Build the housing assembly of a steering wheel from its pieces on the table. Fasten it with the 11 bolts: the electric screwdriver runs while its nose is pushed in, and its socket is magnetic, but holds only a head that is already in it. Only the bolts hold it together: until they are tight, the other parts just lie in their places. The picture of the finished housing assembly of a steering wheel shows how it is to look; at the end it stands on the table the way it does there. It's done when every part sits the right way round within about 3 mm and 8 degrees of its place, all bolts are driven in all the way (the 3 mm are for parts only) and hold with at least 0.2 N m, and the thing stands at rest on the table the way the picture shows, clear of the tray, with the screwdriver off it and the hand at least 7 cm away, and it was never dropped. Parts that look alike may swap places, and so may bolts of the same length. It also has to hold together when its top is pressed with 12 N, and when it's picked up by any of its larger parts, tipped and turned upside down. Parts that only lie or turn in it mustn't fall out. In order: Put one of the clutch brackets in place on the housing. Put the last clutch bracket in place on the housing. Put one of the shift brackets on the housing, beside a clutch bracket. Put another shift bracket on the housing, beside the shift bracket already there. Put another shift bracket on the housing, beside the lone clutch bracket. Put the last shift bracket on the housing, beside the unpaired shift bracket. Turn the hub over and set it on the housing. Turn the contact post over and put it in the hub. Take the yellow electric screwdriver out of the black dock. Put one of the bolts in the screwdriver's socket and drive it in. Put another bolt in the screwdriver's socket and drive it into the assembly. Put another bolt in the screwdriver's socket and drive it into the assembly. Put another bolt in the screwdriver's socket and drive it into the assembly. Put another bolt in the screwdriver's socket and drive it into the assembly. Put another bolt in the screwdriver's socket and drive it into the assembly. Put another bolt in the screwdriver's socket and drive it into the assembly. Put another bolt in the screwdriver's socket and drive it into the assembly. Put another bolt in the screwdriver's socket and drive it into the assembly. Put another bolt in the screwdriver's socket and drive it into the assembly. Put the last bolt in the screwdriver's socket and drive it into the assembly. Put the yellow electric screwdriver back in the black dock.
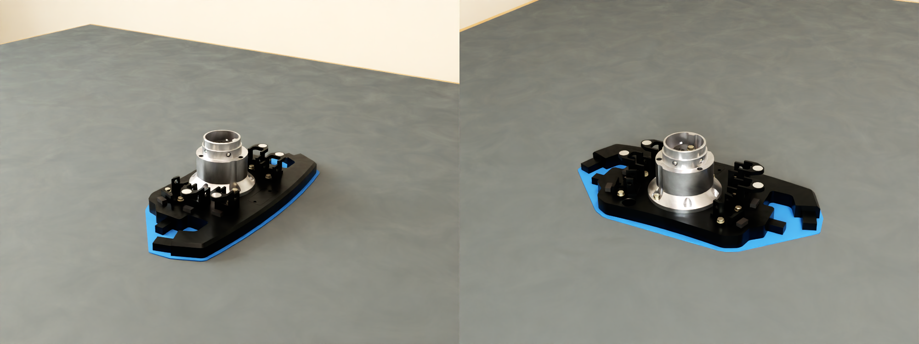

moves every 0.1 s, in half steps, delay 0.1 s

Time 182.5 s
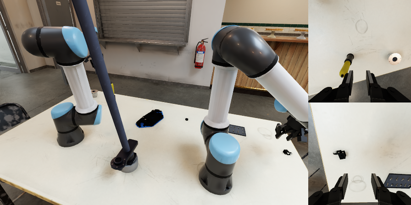C528 R674643421500595531406490532046 L395597544500600501420500560026

R511504491511558520500
R511504491511558520500
R511502491512556523500
R511502491510556525500
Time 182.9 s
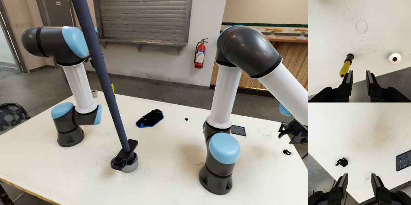C528 R677644418501592538432473568046 L395597544500600501420500560026

R512504492510556525500
R513504490512556526500
R512504489513556527500
R512504489512556529500
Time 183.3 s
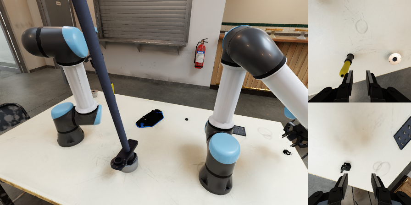C528 R679645416501589546473456586046 L395597544500600501420500560026

R511504491511554530500
R511506491511554530500
R511506494511552530500
R511506494511554533500
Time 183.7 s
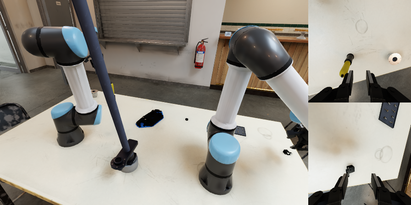C528 R682646414501585553521448583046 L395597544500600501420500560026

R509506492511552533500
R509508492512550535500
R511510494513550537500
R511510494511550536500
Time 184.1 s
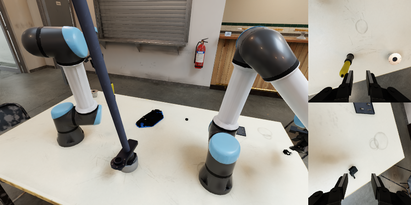C528 R684648413501580559563453562046 L395597544500600501420500560026

R511512494511550536500
R510514495511548539500
R510514498513546540500
R508514499512548542500
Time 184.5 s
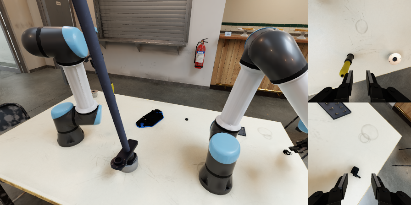C528 R686650412502576565592473529046 L395597544500600501420500560026

R504514501510544538500
R503512503508534531500
R502512504507522522500
R500514506
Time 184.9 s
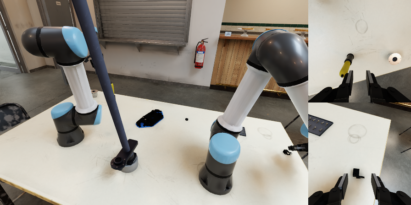C528 R687653412502571570600498499046 L395597544500600501420500560026

R499514507502502501500
R500508506
hold
hold
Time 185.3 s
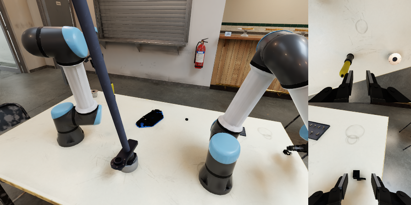C528 R687655413502570571600500497046 L395597544500600501420500560026

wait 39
R500502500
R499508502
R499518504
R498532509498502499500
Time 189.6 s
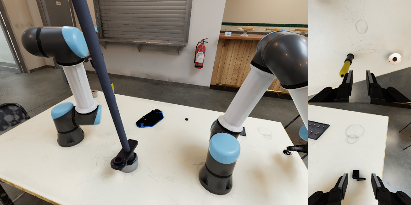C528 R687656413502570571600500497046 L395597544500600501420500560026

R500540513
R498534514
R499522510500500500500
R500514506
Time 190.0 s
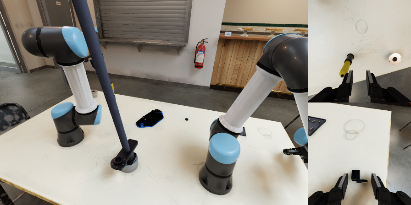C528 R687664416503571571600500497046 L395597544500600501420500560026

R500508503
R499504502
R499502502
hold
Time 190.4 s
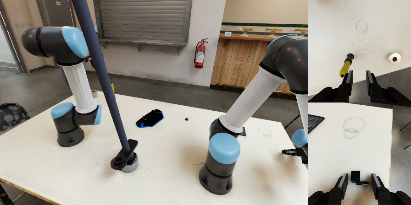C528 R687665417503571570600500497046 L395597544500600501420500560026

hold
R500500500500500500488
hold
hold
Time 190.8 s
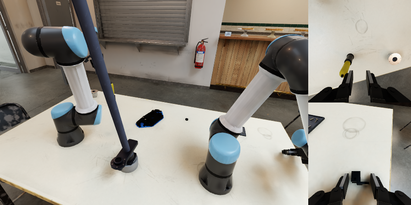C528 R687665417503571570600500496034 L395597544500600501420500560026

hold
R500502500500500500466
hold
hold
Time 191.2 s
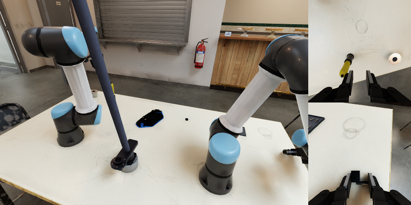C528 R687665417503571571600500496032 L395597544500600501420500560026

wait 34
R500488500
R499474502
R499472502492500501500
R499480502483500501500
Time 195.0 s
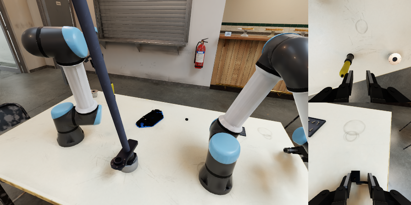C528 R687662417503571570600500496032 L395597544500600501420500560026

R495484503472500502500
R490486505465500501500
R488488508463500500500
R487492510465500501500
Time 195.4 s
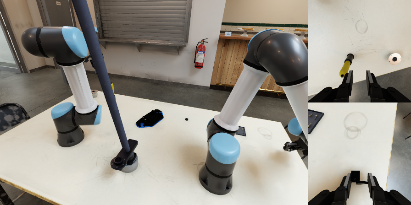C528 R685658418502586550600500496032 L395597544500600501420500560026

R487496510463500503500
R488496508462498501500
R487498510465498501500
R485498511465500501500
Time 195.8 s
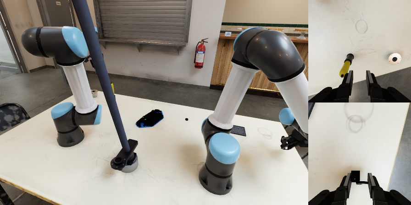C528 R682658420501597525600500497032 L395597544500600501420500560026

R485500511463500500500
R487500510463500500500
R485502508463500503500
R485502511463500503500
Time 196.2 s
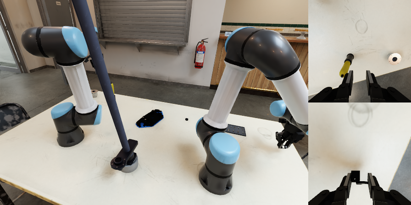C528 R679658422500600498600500497032 L395597544500600501420500560026

R485502511465500501500
R485504511463500500500
R485504508463500503500
R485506508463500503500
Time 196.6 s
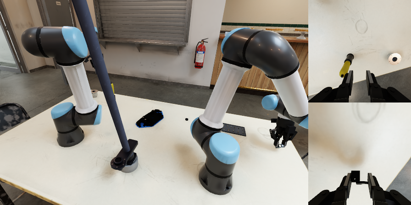C528 R676658424499596471600500497032 L395597544500600501420500560026

R487506510465500501500
R487508510463500503500
R488510508463500503500
R489510506465498501500
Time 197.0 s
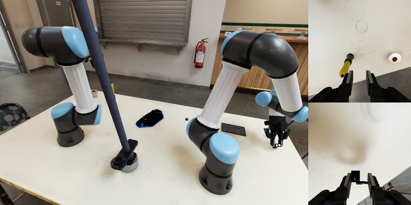C528 R673660426498584446600500497032 L395597544500600501420500560026

R492510503470498501500
R495510503475500502500
R497512503483502501500
R499514502489500501500
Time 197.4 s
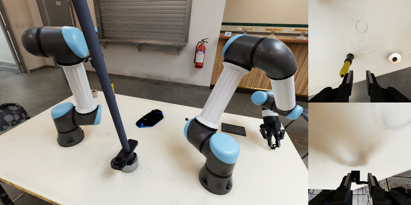C528 R671662426498573431600500497032 L395597544500600501420500560026

R497514500
R497512500
R500508500
hold
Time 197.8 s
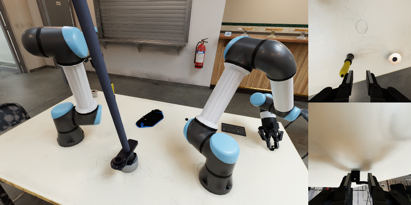C528 R671665427498571430600500498032 L395597544500600501420500560026

R500502500
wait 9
R500500500500500500515
R500500500500500500514
hold
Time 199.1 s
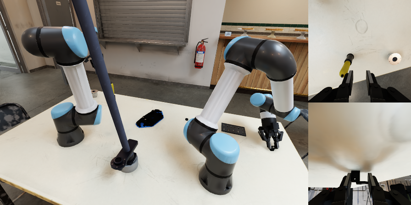C528 R671665427498571430600500498040 L395597544500600501420500560026

hold
R500498500
R498490499
R500478503
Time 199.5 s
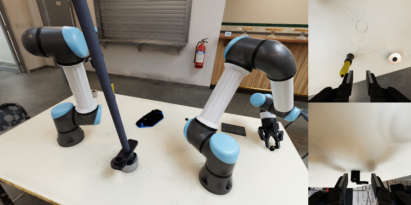C528 R671665427498571430600500498046 L395597544500600501420500560026

R501464514
R500460521
R500468518
R501480511
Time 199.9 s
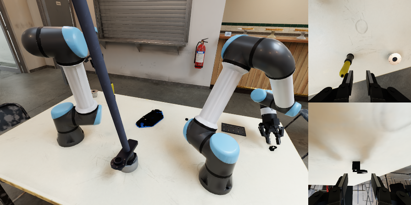C528 R671657429499571430600500498046 L395597544500600501420500560026

hold
R500498500
R500500500
hold
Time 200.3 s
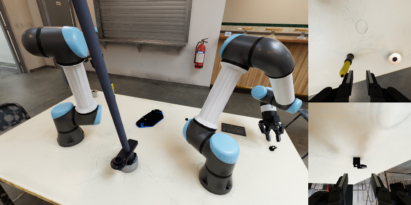C528 R671655430498571430600500498046 L395597544500600501420500560026

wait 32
R500500500501500498500 L497504503500502500500
R501498498506500500500 L492514512500508500500
R500498497513500500500 L489526522500516500500
R500496494520500499500 L483540532500524500500
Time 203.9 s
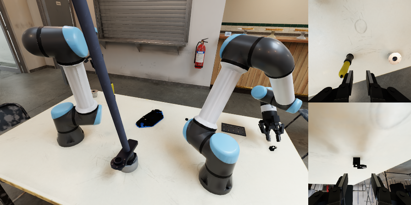C528 R671655430498573432600500498046 L394599546500600501423500564026

R499494492525500498500 L478552541500532500500
R501492493533500499500 L473564553500540500500
R501490493537500500500 L469574560502546501500
R501490493538500499500 L468578562502548501500
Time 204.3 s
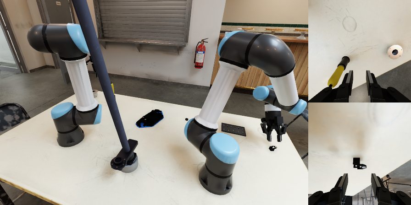C528 R671654429499586448600500498046 L389611556500600500443500582026

R499490492538502499500 L466578561502548501500
R499490492538502499500 L467576559503548500500
R501492490537500497500 L469570555503544500500
R501492490535500499500 L474558546502536501500
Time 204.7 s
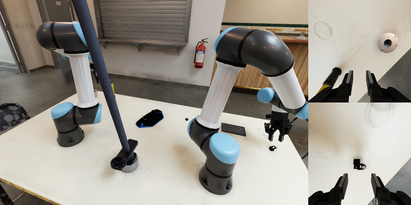C528 R671652427499597474600500497046 L381628569500600500475500597026

R499494492535500499500 L481544537502528501500
R501500493530500499500 L489528525503518500500
R501508496521500500500 L493518515503510500500
R501516498 L496506507502504501500
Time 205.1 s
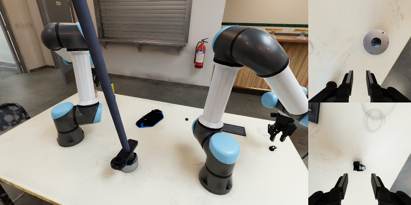C528 R671651425500600498600499497046 L378637576500600500494500600026

R498518499
R498512499
hold
L500500500
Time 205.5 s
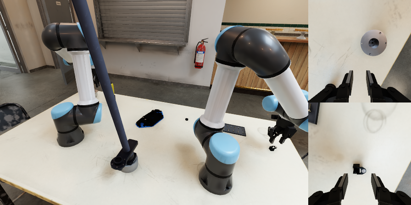C528 R671654425500600500600500497046 L377637576500600500495500600026

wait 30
R500502500
R500508500
R498518499502500501500
R500530497
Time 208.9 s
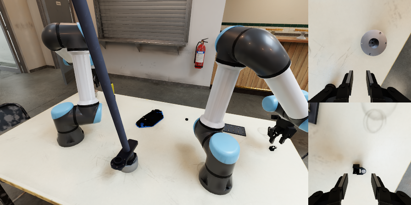C528 R671655425500600500600500497046 L377637576500600500495500600026

R500538497500498500500
R498534499
R500524500
R500516500
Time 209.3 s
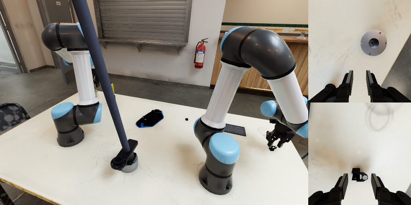C528 R671662425500600500600500498046 L377637576500600500495500600026

R500510500
hold
hold
R500500500500500500460
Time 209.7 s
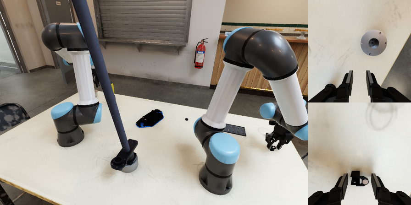C528 R671664425500600500600500498046 L377637576500600500495500600026

R500500500500500500460
R500500500500500500460
R500500500500500500490
R500500500500500500490
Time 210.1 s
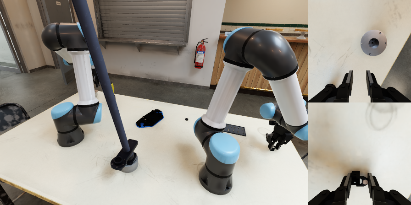C528 R671664425500600500600500498032 L377637576500600500495500600026

R500500500500500500490
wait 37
R500498500
R500486500
R498470499
R486456507500498500500
R469450518500494500500
